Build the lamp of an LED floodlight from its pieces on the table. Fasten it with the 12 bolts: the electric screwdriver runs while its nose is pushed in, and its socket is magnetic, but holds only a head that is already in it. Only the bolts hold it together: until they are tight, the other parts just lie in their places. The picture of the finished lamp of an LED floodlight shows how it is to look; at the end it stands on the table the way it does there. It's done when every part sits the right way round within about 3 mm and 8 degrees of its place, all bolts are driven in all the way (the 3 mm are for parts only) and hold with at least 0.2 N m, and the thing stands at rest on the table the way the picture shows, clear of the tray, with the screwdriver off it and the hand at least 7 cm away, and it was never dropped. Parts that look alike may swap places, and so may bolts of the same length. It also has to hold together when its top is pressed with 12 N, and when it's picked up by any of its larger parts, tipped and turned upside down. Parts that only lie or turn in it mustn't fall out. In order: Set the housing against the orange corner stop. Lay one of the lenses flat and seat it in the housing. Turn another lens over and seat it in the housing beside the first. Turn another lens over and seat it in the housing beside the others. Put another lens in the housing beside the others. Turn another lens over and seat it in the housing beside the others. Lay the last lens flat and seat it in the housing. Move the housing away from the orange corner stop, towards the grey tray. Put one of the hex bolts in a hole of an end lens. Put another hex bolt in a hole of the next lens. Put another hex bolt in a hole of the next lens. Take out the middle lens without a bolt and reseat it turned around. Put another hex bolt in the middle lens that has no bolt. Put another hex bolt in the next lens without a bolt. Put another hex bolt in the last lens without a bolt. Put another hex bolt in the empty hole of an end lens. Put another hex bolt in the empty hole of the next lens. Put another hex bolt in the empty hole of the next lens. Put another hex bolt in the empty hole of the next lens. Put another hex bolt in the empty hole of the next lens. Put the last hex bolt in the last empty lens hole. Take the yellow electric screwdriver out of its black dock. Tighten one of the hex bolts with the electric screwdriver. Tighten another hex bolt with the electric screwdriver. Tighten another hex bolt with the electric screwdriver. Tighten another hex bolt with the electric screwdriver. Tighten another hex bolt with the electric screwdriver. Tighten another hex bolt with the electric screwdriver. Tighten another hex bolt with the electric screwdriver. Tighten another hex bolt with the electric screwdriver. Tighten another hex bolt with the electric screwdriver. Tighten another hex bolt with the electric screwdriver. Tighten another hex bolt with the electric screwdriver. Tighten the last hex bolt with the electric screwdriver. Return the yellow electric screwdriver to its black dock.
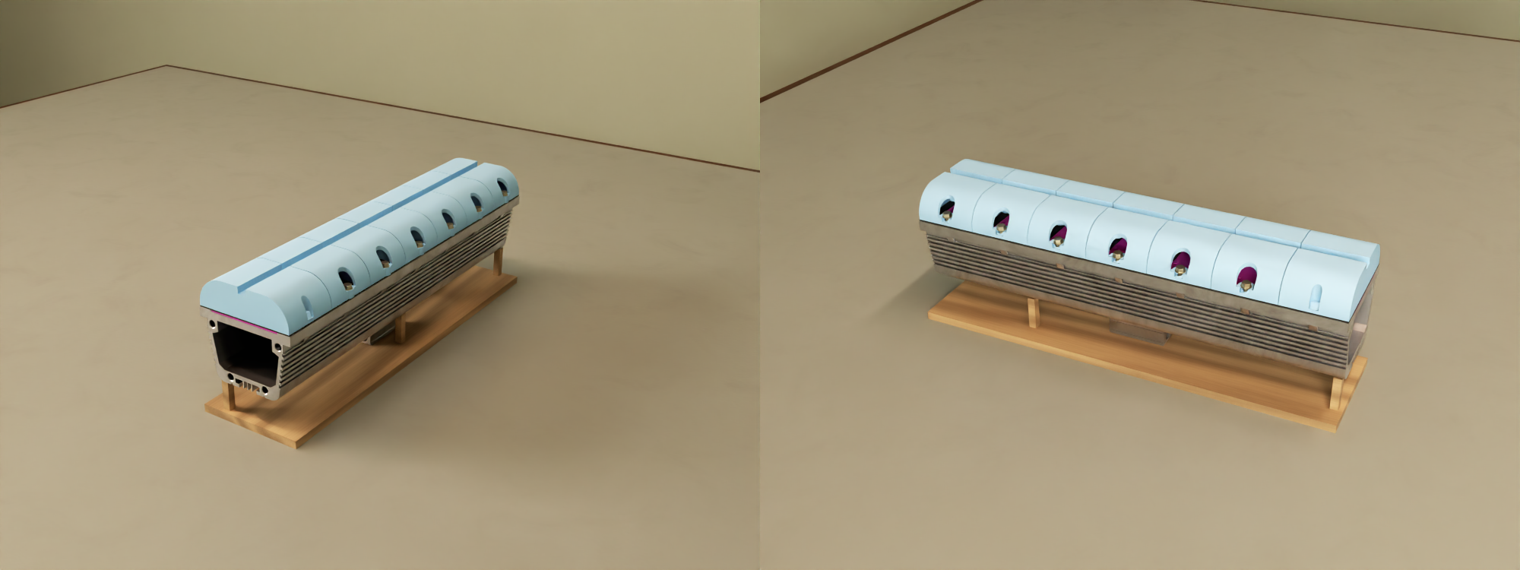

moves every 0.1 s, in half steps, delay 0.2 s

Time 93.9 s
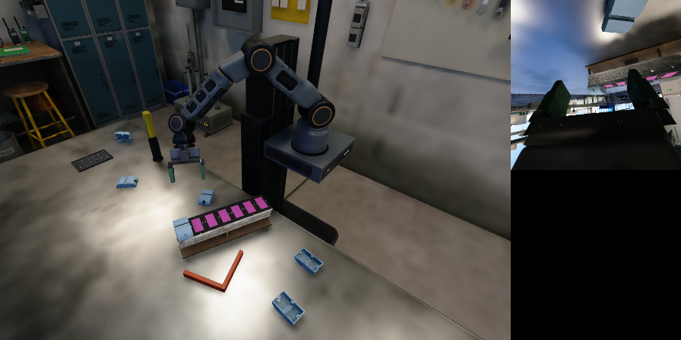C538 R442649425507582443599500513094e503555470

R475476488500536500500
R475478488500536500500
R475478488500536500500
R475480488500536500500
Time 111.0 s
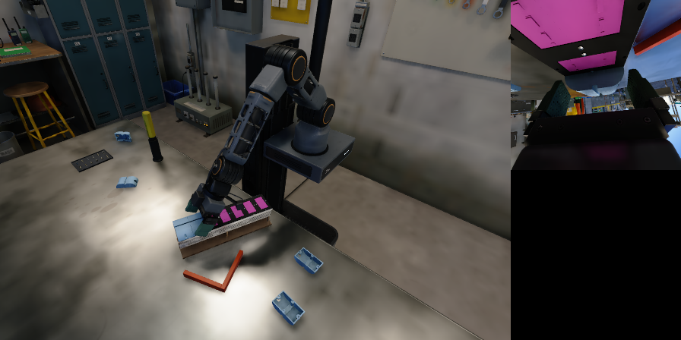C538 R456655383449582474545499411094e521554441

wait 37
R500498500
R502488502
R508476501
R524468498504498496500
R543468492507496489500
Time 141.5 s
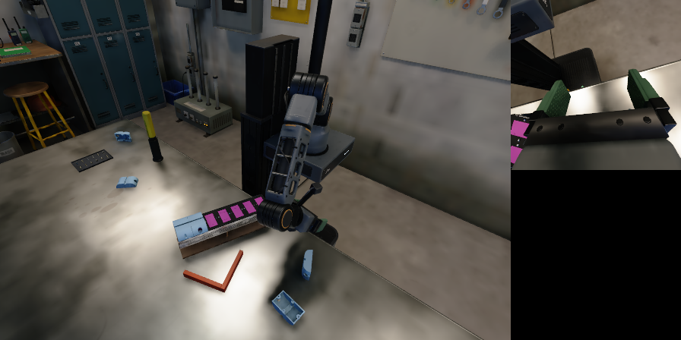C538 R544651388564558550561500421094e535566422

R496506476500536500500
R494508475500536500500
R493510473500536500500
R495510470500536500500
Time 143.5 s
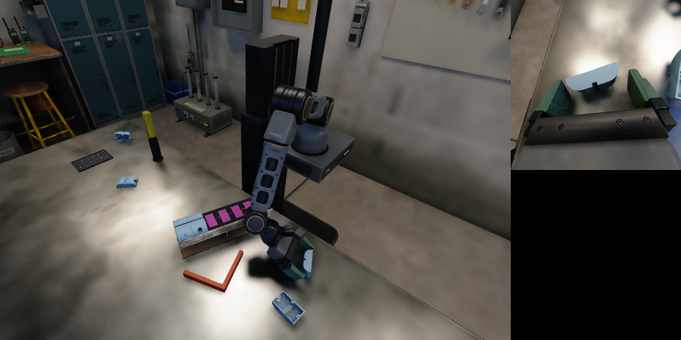C538 R539674360574558467459500409094e526576420

R500500500
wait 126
R502490500500496500500
R502480500500492500500
R502482500500484500500
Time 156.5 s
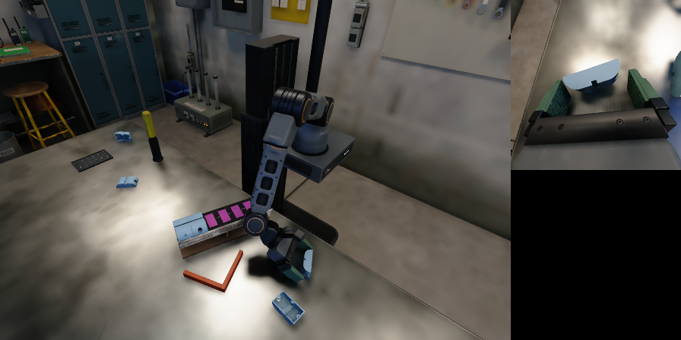C538 R540674361575558467460500408094e526576421

R504492498500478500500
R506506497500480500500
R504516500500486500500
R502514500500492500500
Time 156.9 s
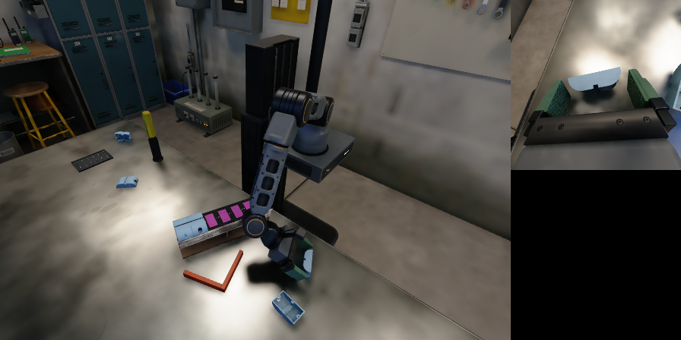C538 R540672360578558478473500404094e526578419

hold
hold
hold
hold
hold
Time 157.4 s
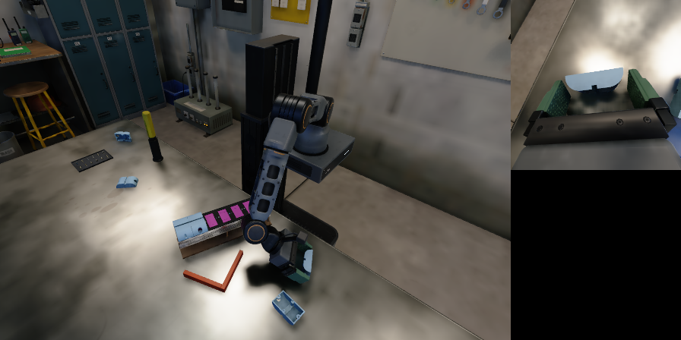C538 R541674360579558481476500403094e526580418

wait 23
R500500500498500498500
R500500498498500496466
hold
hold
hold
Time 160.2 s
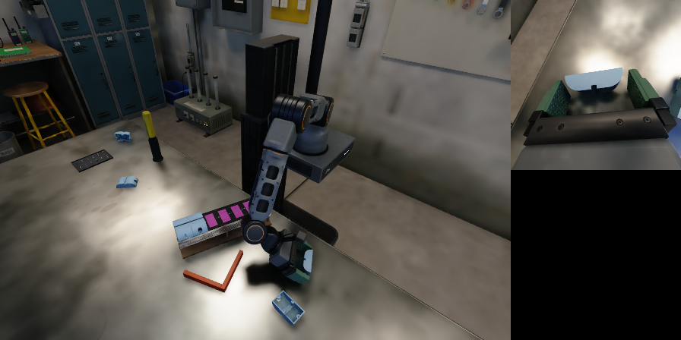C538 R541674360580556480476499403094e526581418

hold
hold
hold
hold
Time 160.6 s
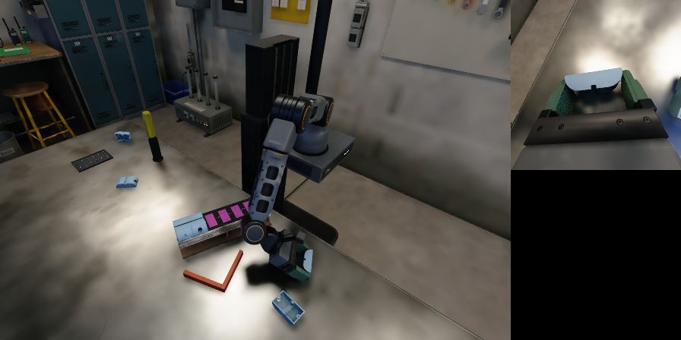C538 R541674360580556480476499403075e526581418

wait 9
R500494502
R498484502500500502500
R488472505503498508500
R473466511504492516500
R461462516504488524500
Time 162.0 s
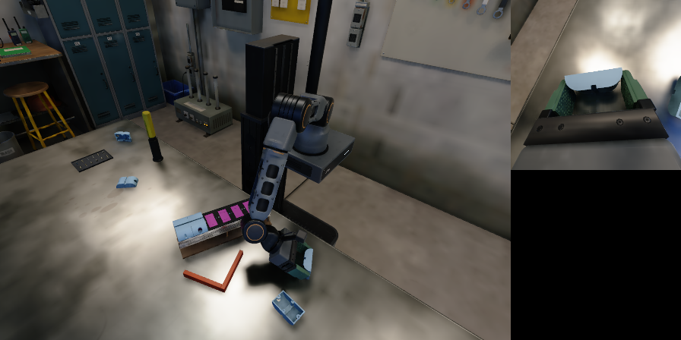C538 R540672360579558480476499403075e526578420

R454460519507488527500
R452462519505486532500
R452466519505484532500
R452470519505486532500
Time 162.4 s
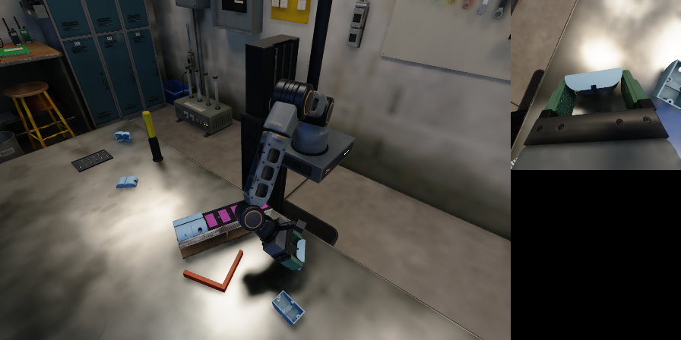C538 R531663364568572489484499401075e527568424

R450472519503486534500
R450472521501484534500
R450474523501484532500
R450478521501486532500
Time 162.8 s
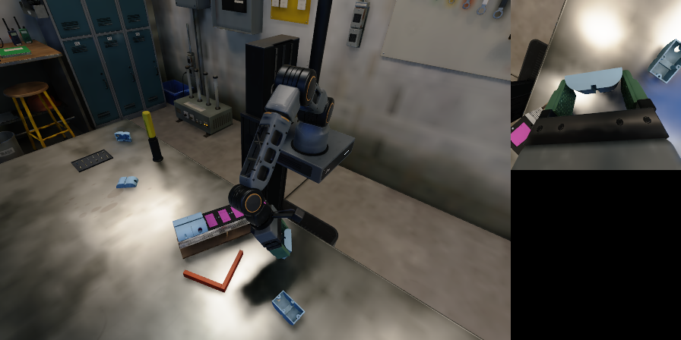C538 R520656368549587497496499400075e529561429

R450478521499486534500
R452480519499486534500
R450480519497486532500
R450482521497486532500
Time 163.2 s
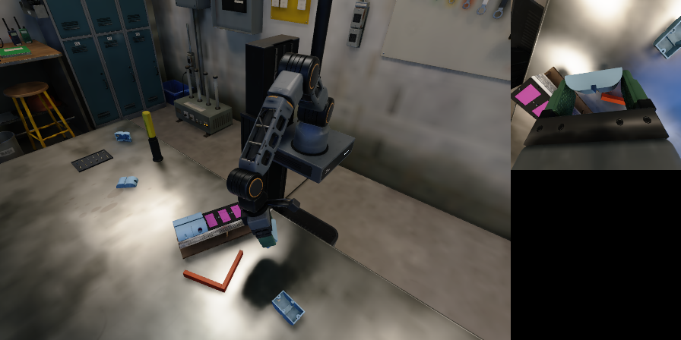C538 R509651373526597501507499400075e531555434

R452484521497486532500
R452486521495486533500
R450488521493486533500
R450490523493486533500
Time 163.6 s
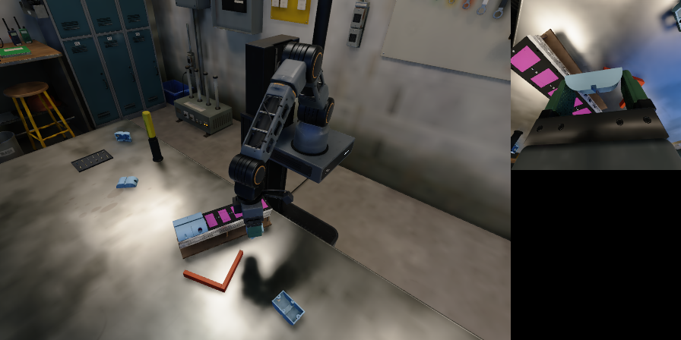C538 R498647377501600500518500402075e533550439

R450492521493486533500
R450494521491486531500
R448494521491486531500
R448496521491486531500
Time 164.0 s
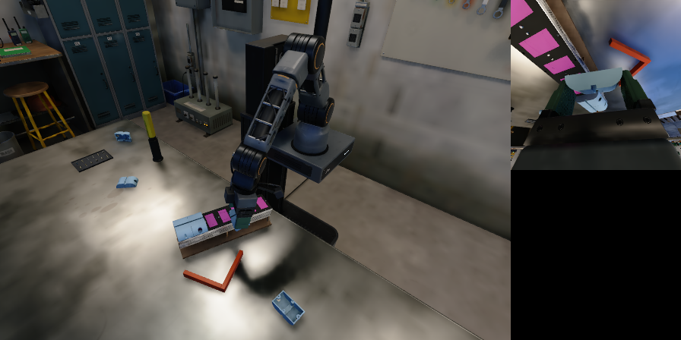C538 R486645382477597493528500404075e534546443

R448500521489486531500
R454504519489486529500
R457508516489488527500
R467512511490492521500
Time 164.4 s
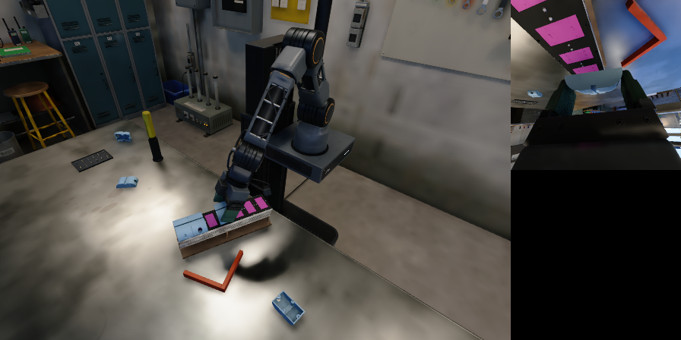C538 R475645387457588482539500408075e533544447

R480520504495494511500
R490522499
hold
hold
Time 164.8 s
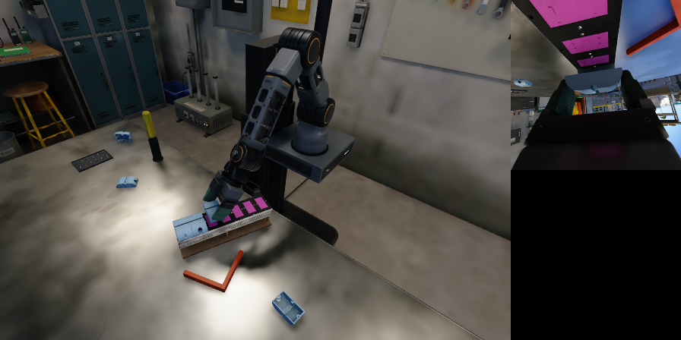C538 R469649389448582474544500410075e530546446

R500500500
hold
hold
hold
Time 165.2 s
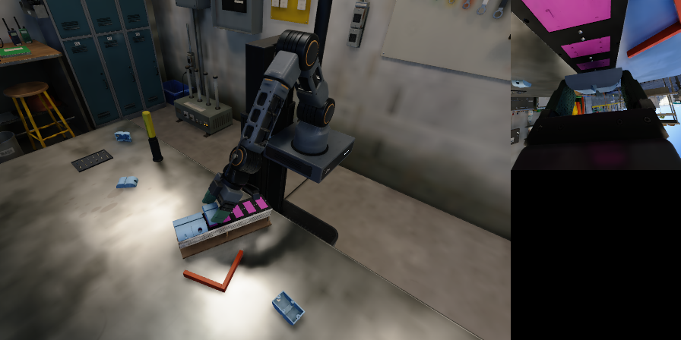C538 R469650388448581474544500410075e530546446

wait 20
R498504500
R496512500
R496518498
R496520498
R496518498
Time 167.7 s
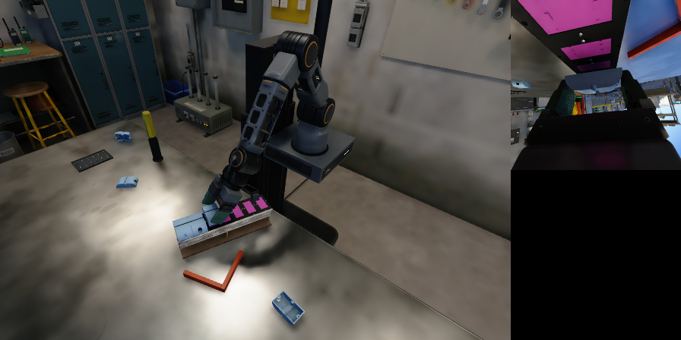C538 R468651388448581475544500410075e528547445

R496512498
R498506500
R500504500
R498504500
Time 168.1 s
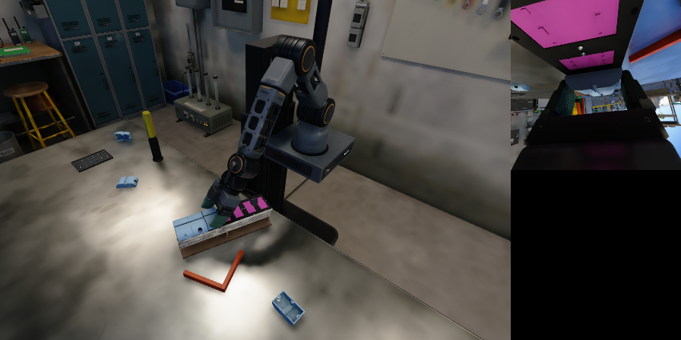C538 R467655388448581474544500410075e527549443

hold
R498502500
R498502498
hold
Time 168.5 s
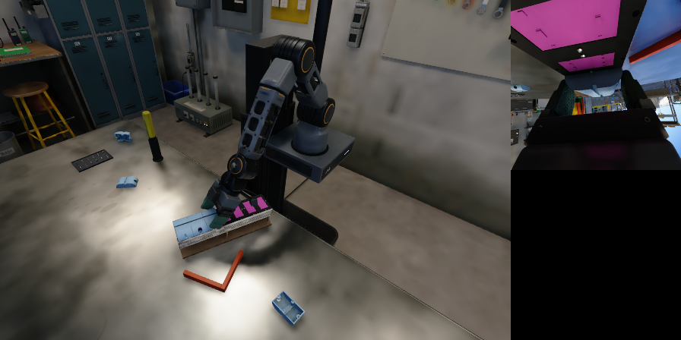C538 R467655388448581474545500411075e527549443

hold
hold
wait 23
R498502498500500500520
hold
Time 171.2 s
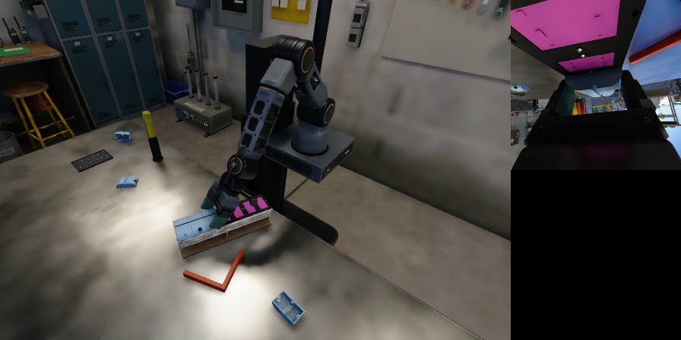C538 R467655388448582475544500410075e527549443

hold
hold
hold
hold
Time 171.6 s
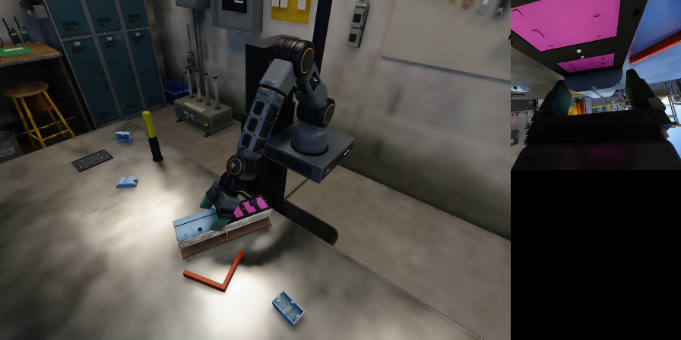C538 R467656387448582475544500410094e526550443

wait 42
R500498502
R502488502
R506478501
R518470500
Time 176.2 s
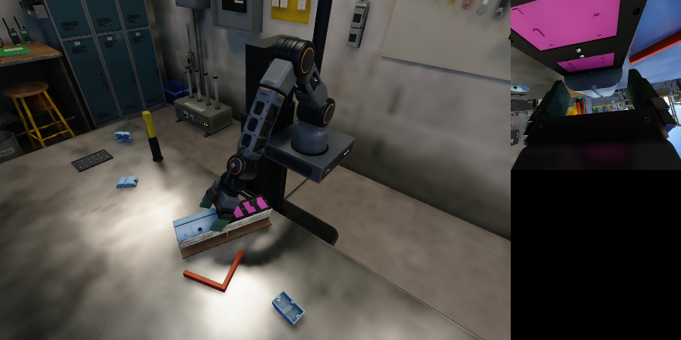C538 R467655388448582475545500410094e527549443

R534466497502498498500
R559480490503494494500
R581494482505492489500
R592504475507490487500
